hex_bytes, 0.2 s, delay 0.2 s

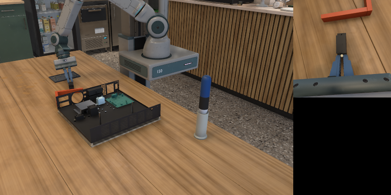R -402 525 1292, 25 88 -41, -93 10 -35, 6. Base. Camera 1304, 0 43 90, 100 0 0

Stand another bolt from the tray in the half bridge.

8008008008018087FFCEE800800800
